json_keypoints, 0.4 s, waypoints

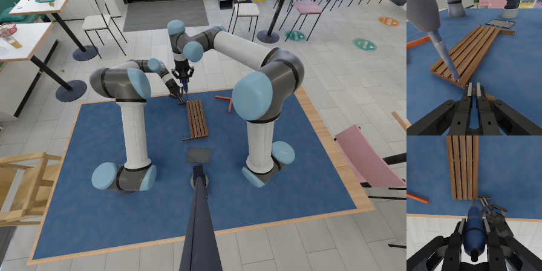R 587 21 232, 0 0 -100, -5 100 0, 30. L 602 68 42, -72 -46 -52, -50 86 -9, 5. Camera -99 -8 842, 43 -6 -90, -13 -99 0
{"right": {"points": [586.9, 21.1, 352.2, 587.9, -4.1, 232.3, 585.5, 46.0, 232.2]}, "left": {"points": [687.5, 123.4, 104.4, 595.3, 78.6, 40.7, 607.9, 56.7, 42.9]}}

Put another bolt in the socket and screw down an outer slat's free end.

{"right": {"points": [586.9, 21.2, 350.6, 587.1, 10.9, 230.7, 586.1, 31.0, 230.6]}, "left": {"points": [686.8, 122.9, 100.5, 594.5, 79.1, 36.1, 608.2, 55.2, 38.6]}}
